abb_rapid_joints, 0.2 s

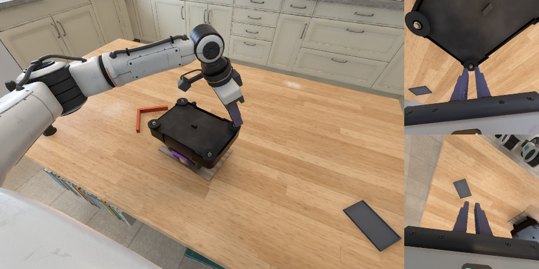R joints 76 67 -48 123 93 -105 33, 406 -288 288, 24 9 -97, -34 94 0, 16. L joints 75 36 -72 88 77 -76 2, 584 123 159, 27 -29 -92, 72 69 -1, 17. Torso joints 352. Base. Head 25 47. Camera 142 34 561, 62 29 -73, 42 -91 0
T_ROB_R: MoveAbsJ [76.1,67.3,-47.8,123.2,93.0,-105.0,33.3], vmax, fine, tool0;
T_ROB_R: g_MoveTo 15.6;
T_ROB_L: MoveAbsJ [75.3,36.1,-71.7,87.5,77.1,-75.6,2.5], vmax, fine, tool0;
T_ROB_L: g_MoveTo 17.0;
Set_torso [352.1];
Set_base [0.0,0.0,0.0];
Set_head [24.9,47.0];

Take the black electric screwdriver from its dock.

T_ROB_R: MoveAbsJ [76.1,67.3,-47.8,123.3,93.0,-105.1,33.4], vmax, fine, tool0;
T_ROB_L: MoveAbsJ [76.4,39.6,-70.1,90.5,79.0,-77.9,2.5], vmax, fine, tool0;
T_ROB_L: g_MoveTo 21.0;
